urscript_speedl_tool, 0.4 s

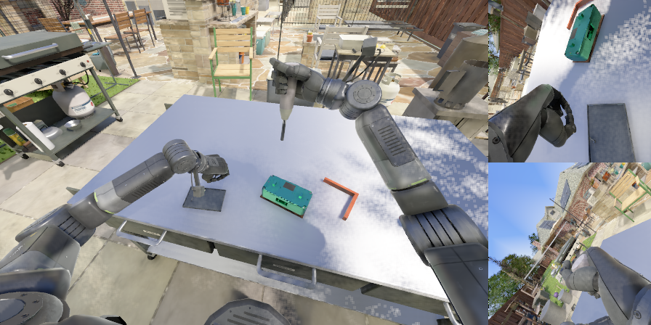R 52 158 462, -98 -10 -15, -15 -3 99, 0, tips 37 65 102, 20 34 74, 6 33 73, -8 28 70, -21 27 69. L -112 518 427, -19 95 25, -90 -6 -44, 0, tips 17 -39 107, 19 -52 108, 7 -43 72, -10 -41 64, -21 -39 58. Base. Head 14 41. Camera 596, -1 71 71, 100 2 0

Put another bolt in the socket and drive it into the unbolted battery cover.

speedl(in_tool([-0.030, 0.074, 0.187, 0.00, 0.00, 0.00]), a=5) # right
rq_move(255) # right
set_thumb([0.000, 0.000, 0.000]) # right
set_index([0.000, 0.000, 0.000]) # right
set_middle([0.000, 0.000, 0.000]) # right
set_ring([0.000, 0.000, 0.000]) # right
set_little([0.000, 0.000, 0.000]) # right
speedl(in_tool([0.018, -0.107, -0.089, -0.17, -0.91, -0.15]), a=5) # left
rq_move(255) # left
set_thumb([0.000, 0.000, 0.000]) # left
set_index([0.000, 0.000, 0.000]) # left
set_middle([0.000, 0.000, 0.000]) # left
set_ring([0.000, 0.000, 0.000]) # left
set_little([0.000, 0.000, 0.000]) # left
set_base([0.000, 0.000, 0.000])
set_head([0.00, 0.00])
